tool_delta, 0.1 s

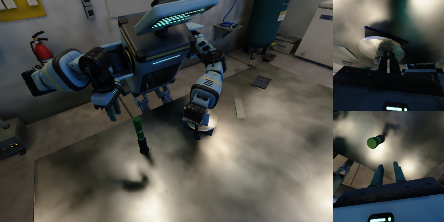R -214 408 433, 0 100 0, -22 0 -98, 28. L 120 593 556, 16 82 55, -96 0 28, 8. Base. Camera 674, -4 68 73, 100 5 0

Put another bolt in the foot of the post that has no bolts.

L501500502500500500492
